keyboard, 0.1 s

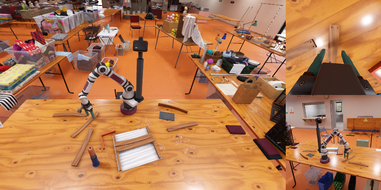R -435 925 828, 4 100 6, 89 -1 -45, 56. Camera 979, 3 62 78, 100 -5 0

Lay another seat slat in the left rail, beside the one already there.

> a1 f9 w1
